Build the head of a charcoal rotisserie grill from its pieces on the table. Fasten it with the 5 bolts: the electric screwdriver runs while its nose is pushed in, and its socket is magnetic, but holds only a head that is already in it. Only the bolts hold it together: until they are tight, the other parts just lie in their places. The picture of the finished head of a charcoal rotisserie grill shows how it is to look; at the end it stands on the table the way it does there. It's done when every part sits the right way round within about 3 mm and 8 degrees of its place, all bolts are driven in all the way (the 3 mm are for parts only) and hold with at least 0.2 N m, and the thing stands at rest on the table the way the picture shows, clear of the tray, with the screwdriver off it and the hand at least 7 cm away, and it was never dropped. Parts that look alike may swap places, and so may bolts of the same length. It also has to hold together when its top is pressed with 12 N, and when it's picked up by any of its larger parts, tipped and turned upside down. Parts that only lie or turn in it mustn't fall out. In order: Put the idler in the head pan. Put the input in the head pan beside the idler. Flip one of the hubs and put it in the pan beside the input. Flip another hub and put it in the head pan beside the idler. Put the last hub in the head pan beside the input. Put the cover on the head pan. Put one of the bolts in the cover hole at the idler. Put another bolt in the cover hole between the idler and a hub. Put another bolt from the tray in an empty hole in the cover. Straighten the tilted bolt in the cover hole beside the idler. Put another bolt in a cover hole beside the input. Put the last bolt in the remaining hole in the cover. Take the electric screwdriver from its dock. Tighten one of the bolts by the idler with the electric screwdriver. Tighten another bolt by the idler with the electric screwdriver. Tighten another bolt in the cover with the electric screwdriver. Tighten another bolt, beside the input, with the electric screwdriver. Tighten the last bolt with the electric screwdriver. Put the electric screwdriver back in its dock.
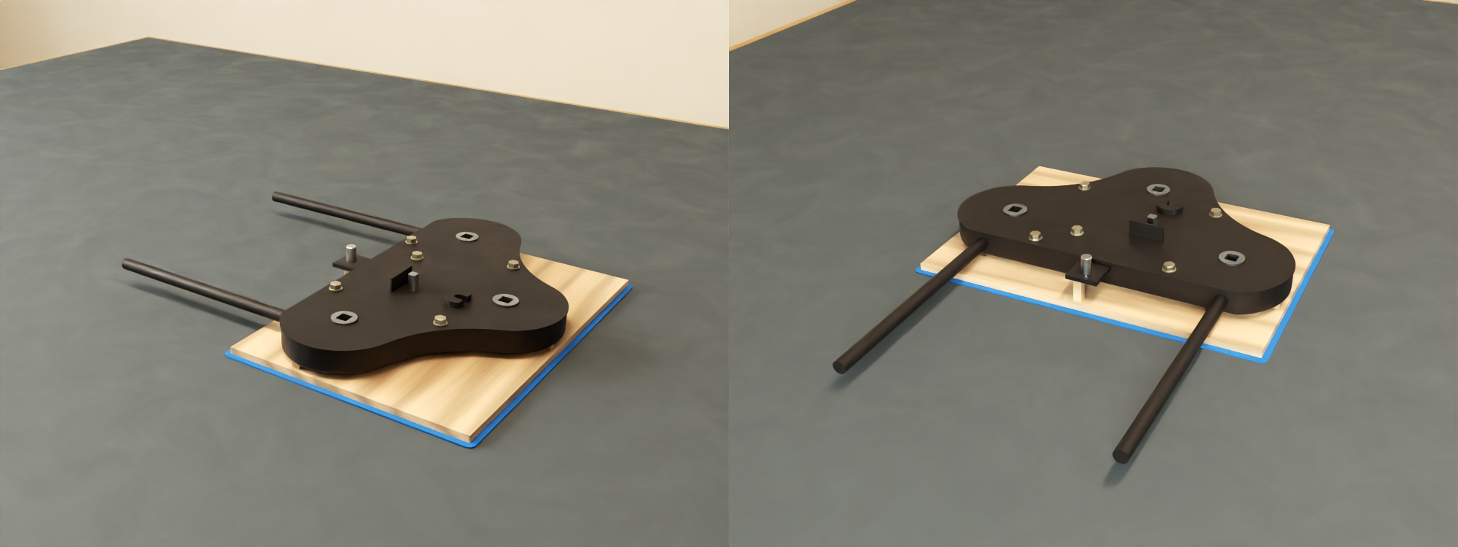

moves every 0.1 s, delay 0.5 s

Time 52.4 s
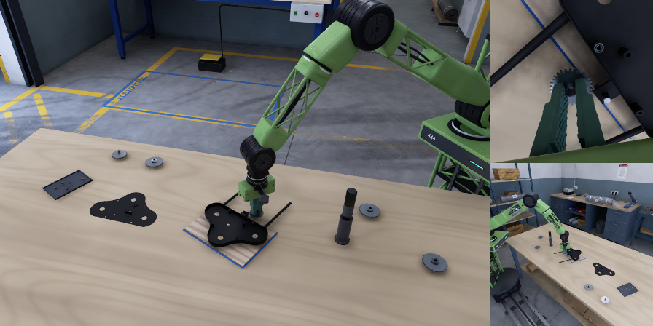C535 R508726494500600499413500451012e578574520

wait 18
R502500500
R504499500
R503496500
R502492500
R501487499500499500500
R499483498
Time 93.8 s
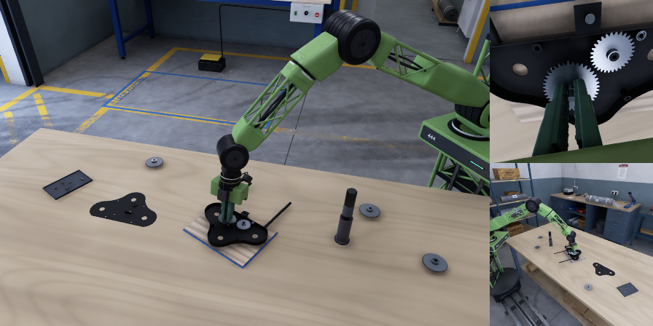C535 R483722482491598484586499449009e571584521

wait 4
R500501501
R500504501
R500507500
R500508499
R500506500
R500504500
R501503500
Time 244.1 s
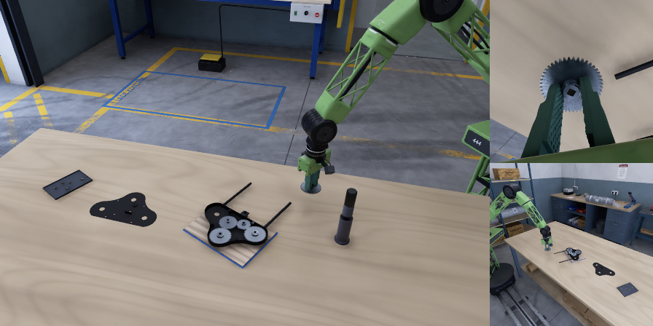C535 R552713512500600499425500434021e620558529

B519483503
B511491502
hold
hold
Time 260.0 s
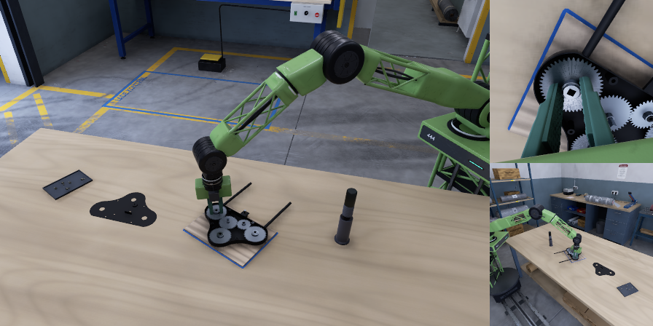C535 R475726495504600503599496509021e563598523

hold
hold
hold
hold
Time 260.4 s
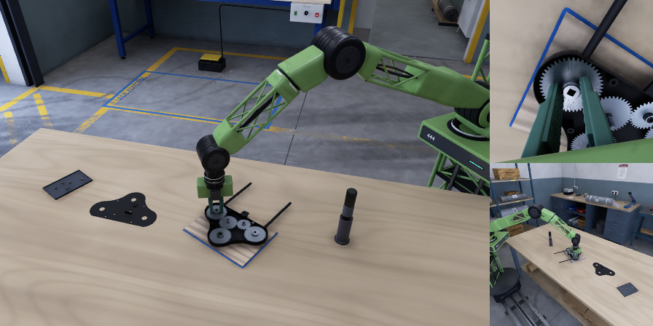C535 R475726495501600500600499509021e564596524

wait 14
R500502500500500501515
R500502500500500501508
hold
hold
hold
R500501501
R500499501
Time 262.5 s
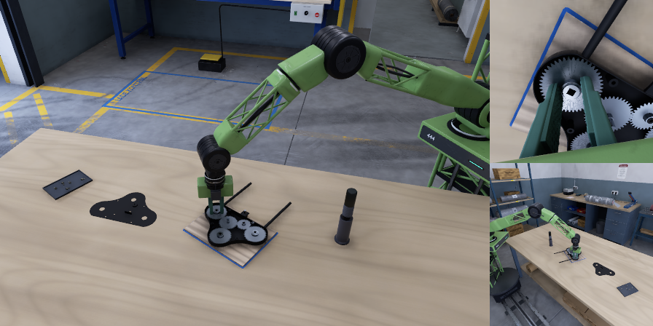C535 R475726495500600500600500509029e564596524

R500494500
R500488500
R500482500
R500479501500500500521
R500479501
R500481500
R499486499
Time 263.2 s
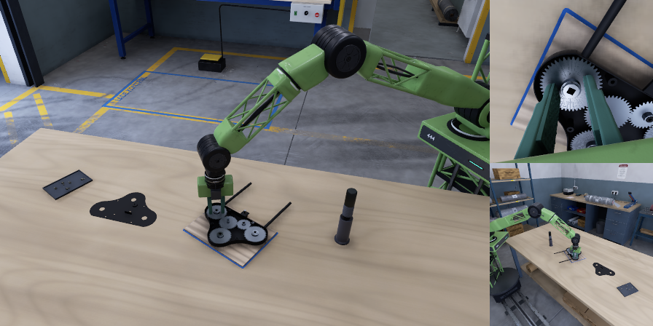C535 R475725495500600500600500509030e565595524

R500492499
R500497500
hold
hold
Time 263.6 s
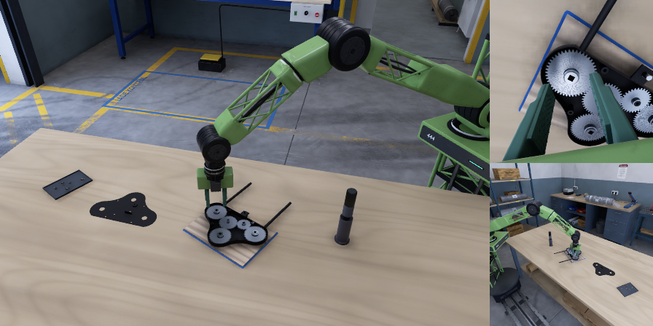C535 R475717495500600500600500509050e567590525

R500501500
hold
hold
hold
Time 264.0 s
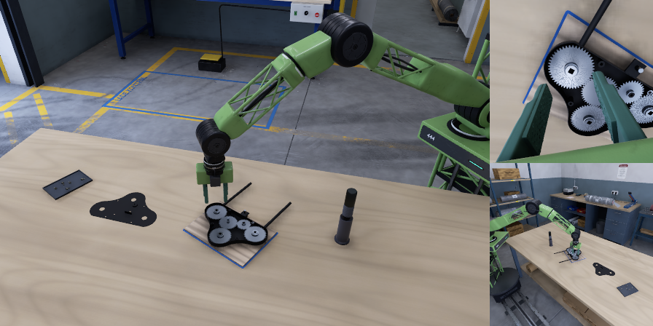C535 R475712495500600500600500509051e568587525

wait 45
B501499500
B506495500
B514488500
B524480500
B533473500
B539467500
B544463500
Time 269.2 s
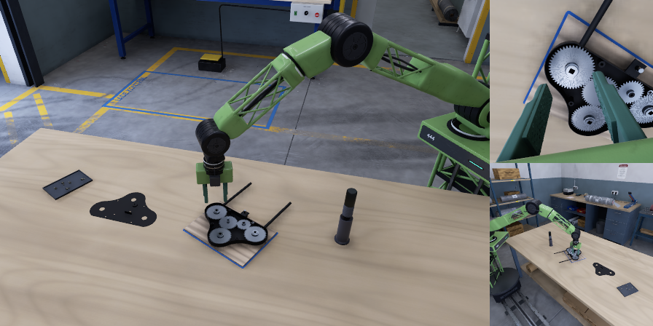C535 R474712495500600500600500509051e567587525

B547460500
B549459500
B549460499
B546461500
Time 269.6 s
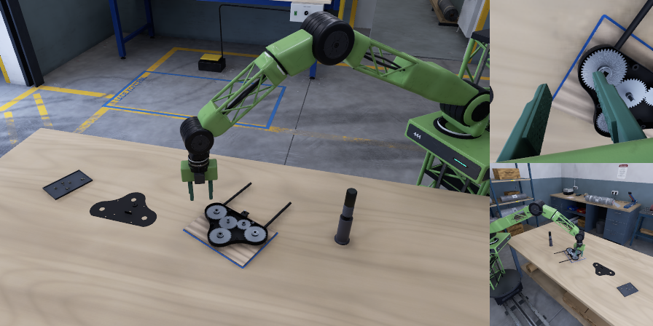C535 R457712500500600500600500509051e550587530

B542464500
B537469500
B531475500
B522481500
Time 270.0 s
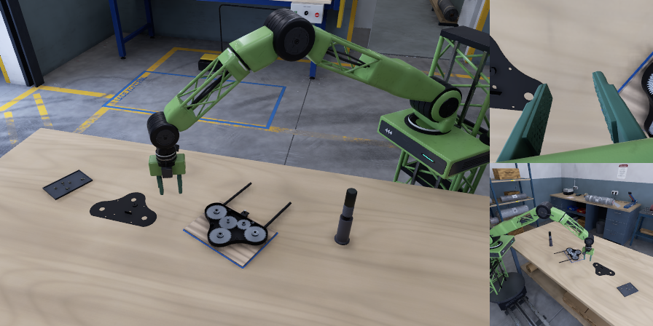C535 R433712506500600500600500509051e530587536

B513488500
hold
hold
hold
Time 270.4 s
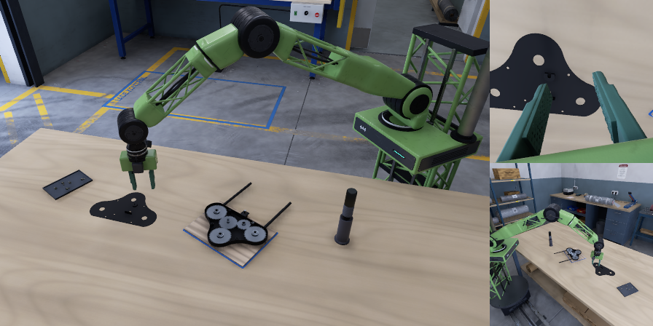C535 R408713513500600500600500509051e502587543

hold
hold
hold
hold
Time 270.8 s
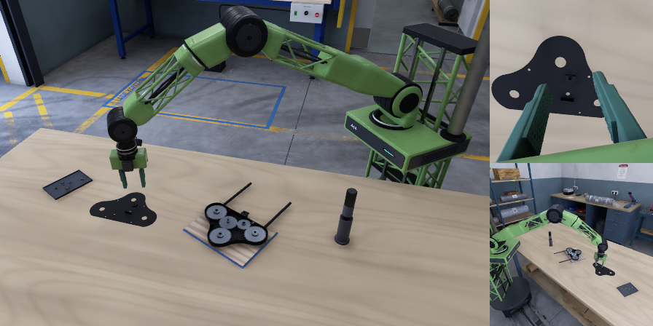C535 R404713514500600500600500509051e497587545

hold
hold
hold
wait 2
R500500499500502500469
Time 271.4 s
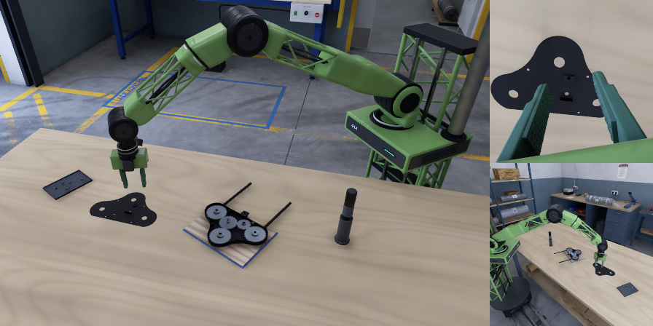C535 R404712514500600500600500509051e498587545

R499500498500505500500
R498501497500510500500
R497503495500516500500
R496504492500523500500
R494504490500529500500
R493503489500532500500
R494504488500533500500
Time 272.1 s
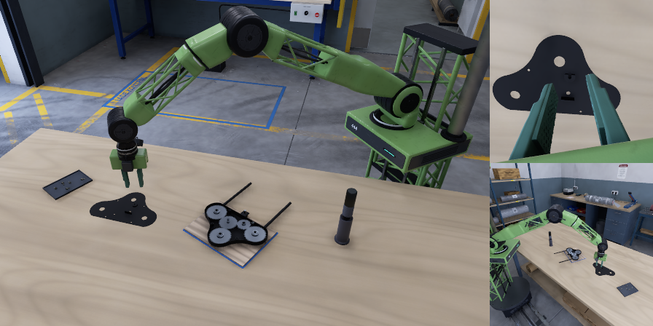C535 R404712514500600500600500503028e497588544

R494505488500532500500
R494504489500532501500
R493504489500532501500
R494505489500533500500
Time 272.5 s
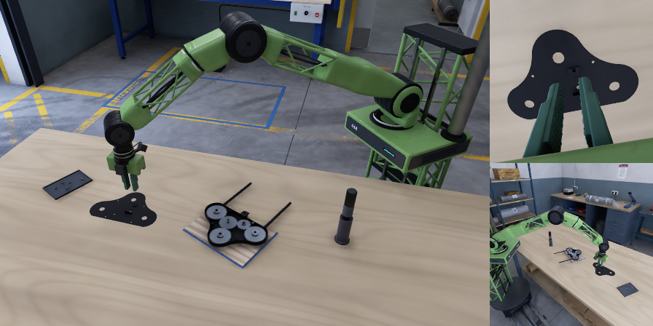C535 R402714510500600500594500466020e496591542

R494507490500533500500
R494506491499533500500
R495507492499533500500
R497510494500532500500
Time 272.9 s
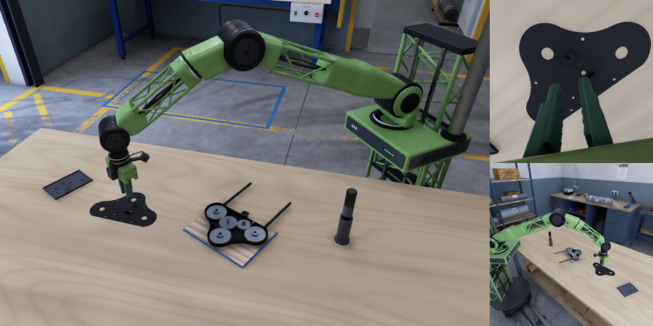C535 R399716506500600500566500425020e495596539

R498510496500529500500
R498509498500525501500
R499507499500519501500
R500505499500512500500
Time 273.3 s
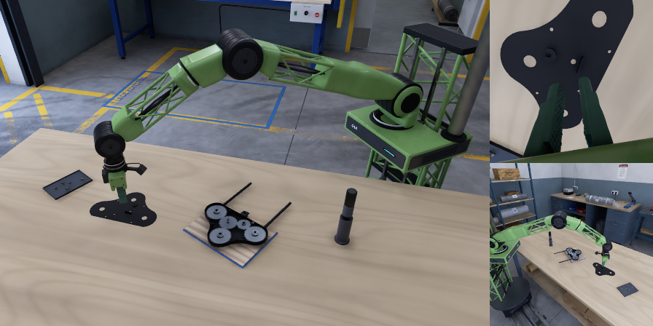C535 R396718501500600499521499402020e493602537

R500503500500506500500
hold
hold
R500500500500500500500
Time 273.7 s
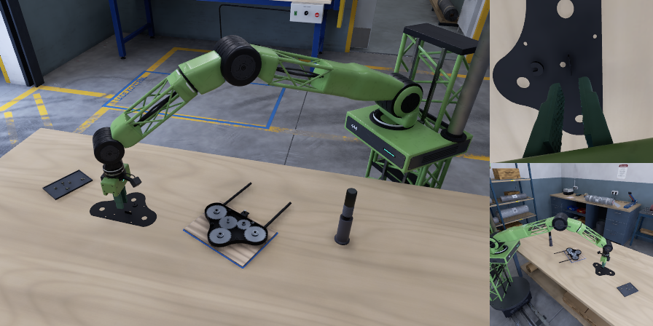C535 R395723500500600499477499403020e492607535

hold
hold
hold
hold
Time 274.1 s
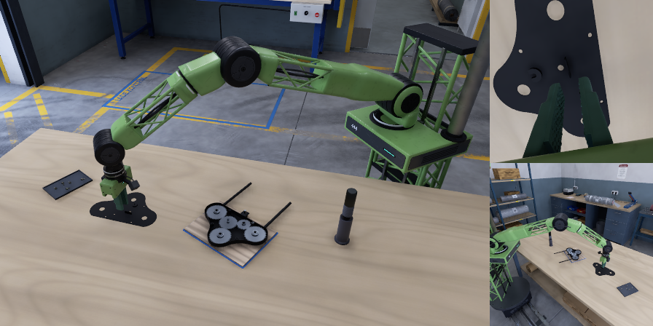C535 R395724500500600499471499404020e492607535

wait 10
R500500500500500500490
R500501500
R500504500
R500509500
R500513501
R500514501
R500512500
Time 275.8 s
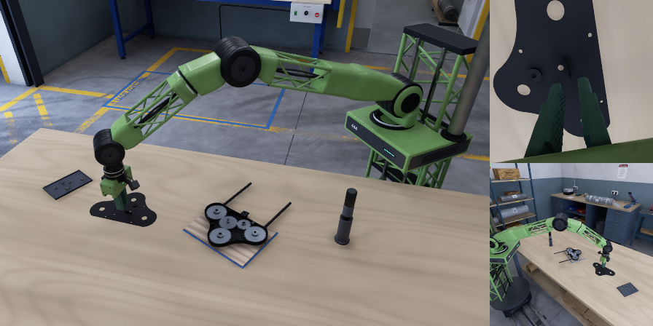C535 R395724500500600499471499404011e492607535

R500508500
R500505500
R500503500
hold
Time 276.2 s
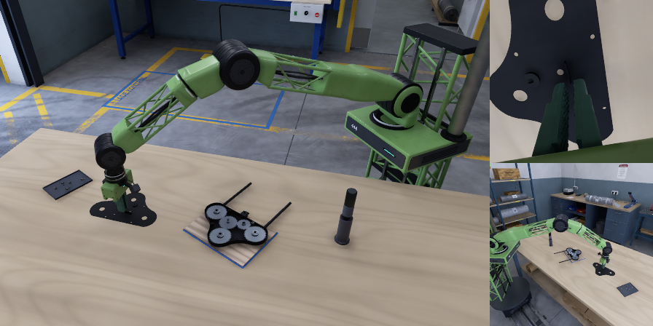C535 R395729500500600499471499404009e491610535

R500500500500500500491
hold
hold
hold
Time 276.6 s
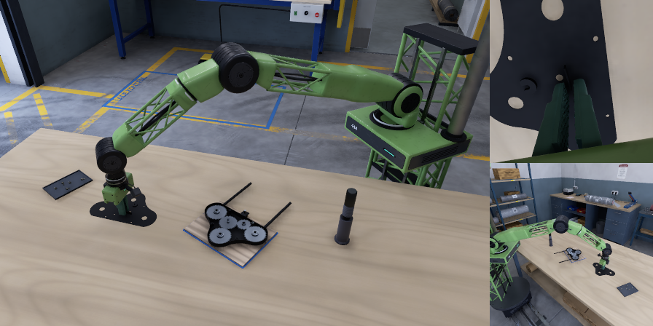C535 R395732500500600499471499404009e491612535

hold
hold
hold
hold
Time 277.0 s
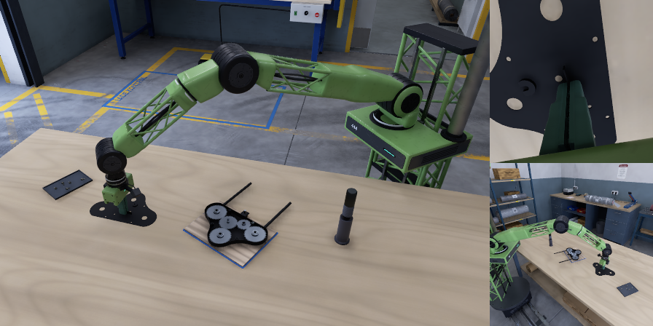C535 R395732500500600499471499404001e491612535

hold
R500500500
hold
R500499500
R500498500
R500494500
R501489500
R501483500
R500479500
R499476500
R500476500
R500480500
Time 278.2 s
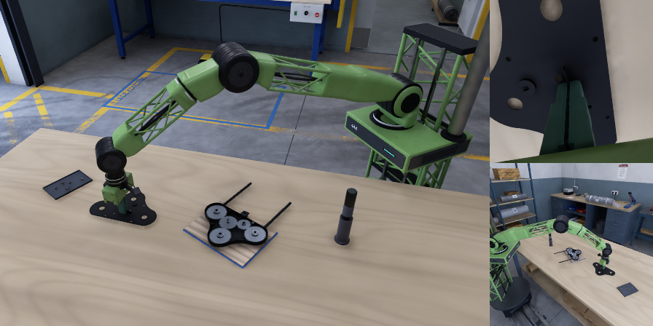C535 R396729500500600499471499404001e491610535

R500486500
R500493500
hold
hold
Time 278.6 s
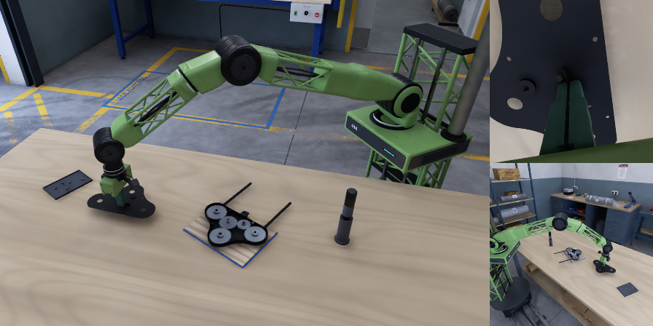C535 R395721500499600499471499404001e492606536

hold
hold
hold
hold
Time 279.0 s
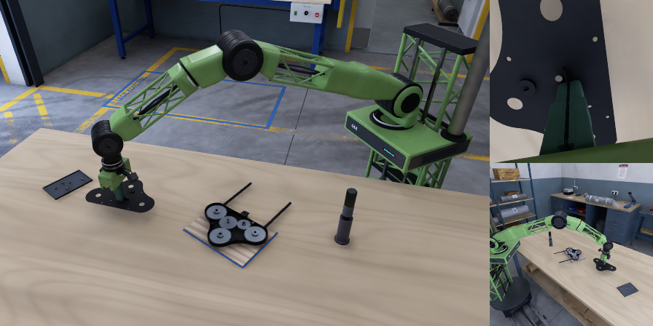C535 R396716500500600499471499404001e494602536

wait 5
B496504500
B488510500
B478518500
B470525500
B463531500
B458536500
B454539500
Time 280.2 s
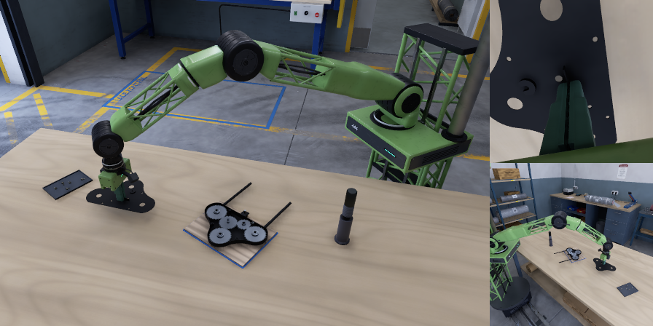C535 R397716500500600499471499404001e494603536

B452540500
B451540500
B453539500
B457537500
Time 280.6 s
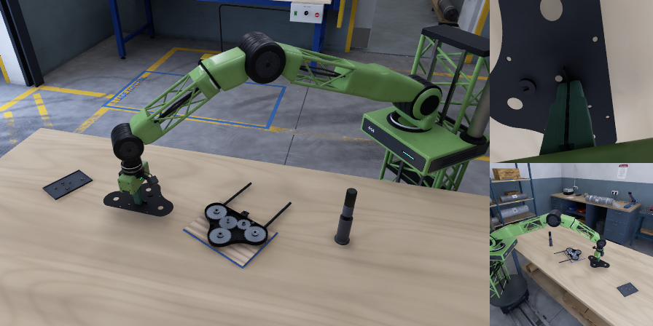C535 R415716495500600499471499404001e510603531

B461533500
B467527500
B475521500
B484514500
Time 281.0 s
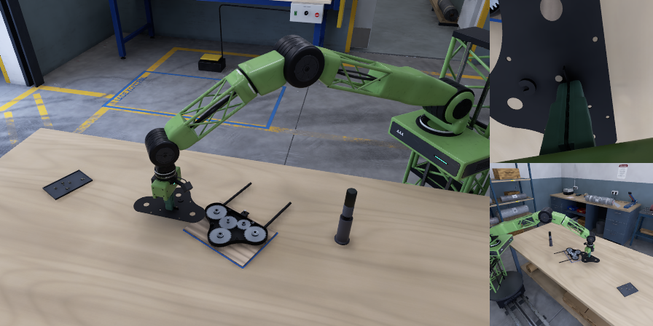C535 R445716487499600499471499404001e543602522

B493506500
hold
hold
hold
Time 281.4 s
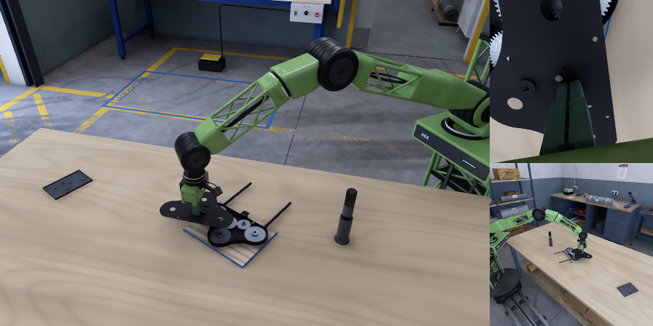C535 R462716482499600499471499404001e558602518

hold
hold
hold
hold
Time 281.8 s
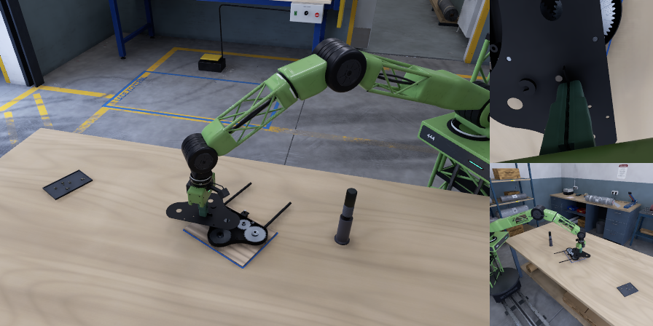C535 R466716481500600499471499404001e564602517

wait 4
R501499500500499500500
R502499500500496500500
R503499500500491500500
R505500501501485500500
R508499502501479500500
R510498502501473500500
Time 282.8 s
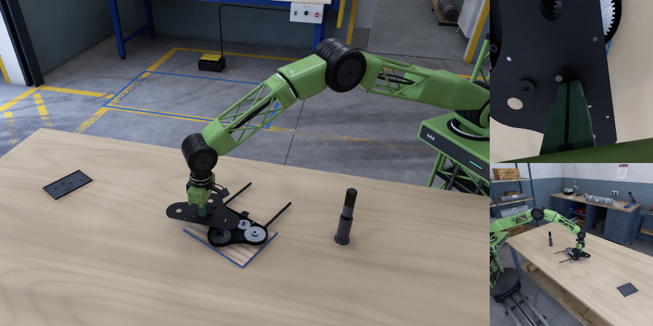C535 R466716481500600499471499404001e564602517

R511498502501469500500
R512499501502468500500
R512499501502467500500
R512499502502466501500
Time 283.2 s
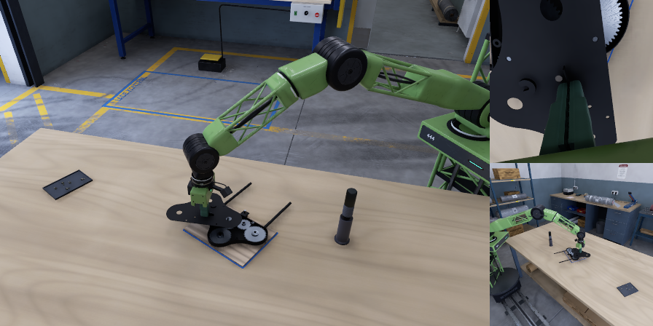C535 R467716481500600500485500401001e564601516

R512498503501466501500
R512498502501467501500
R512499502502467501500
R511498501502467502500
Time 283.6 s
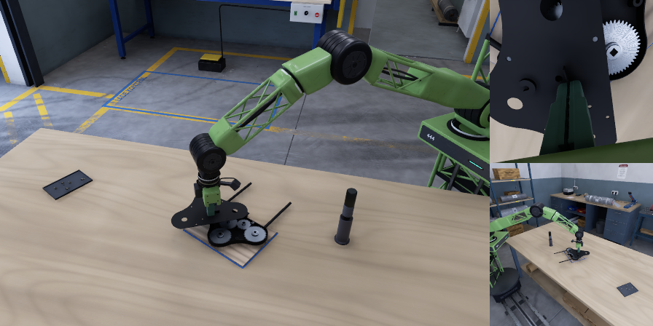C535 R472716481499600501530501405001e567596516

R511498501501468502500
R511499501501468502500
R511499501500467503500
R512498501500466503500
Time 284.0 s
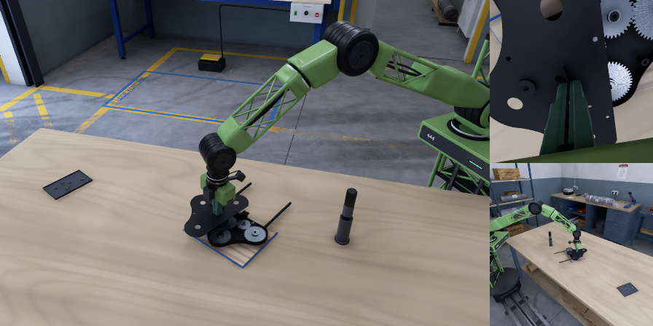C535 R478716482496600502578504437001e571588516

R511499501500466502500
R510500500499467502500
R508502500499467503500
R506504500499468503500
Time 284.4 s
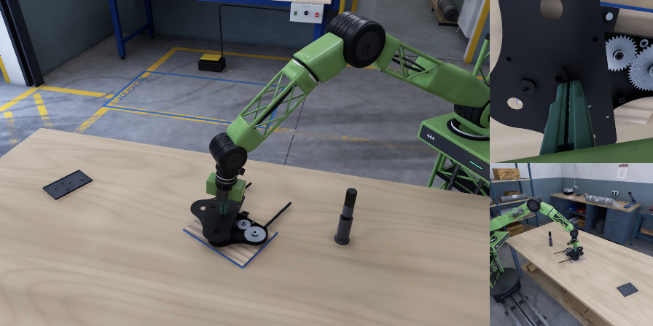C535 R482716482492600501597508477001e573583516

R504506499498470502500
R503507499498474502500
R501506499499479502500
R500504499499486501500
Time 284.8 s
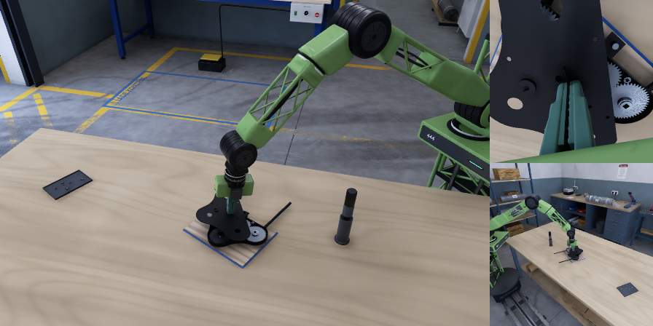C535 R487716482489599496595512528001e576577517

R500502500499492500500
hold
hold
hold
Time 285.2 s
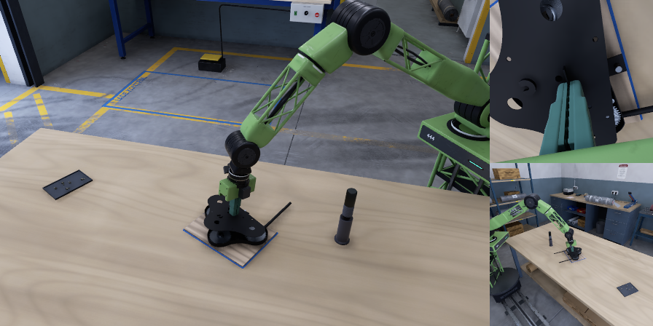C535 R489718482488599489573516566001e575577520

hold
hold
hold
hold
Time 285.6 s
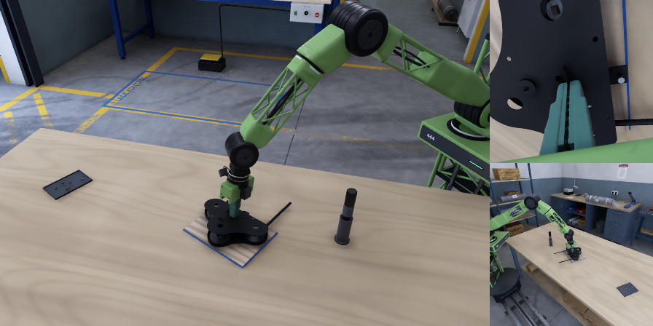C535 R489720482489598486562517576001e574578520

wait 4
R500500500
R500502499
R500504499500499501500
R500505499
R500504499
hold
R499500499
R499500499
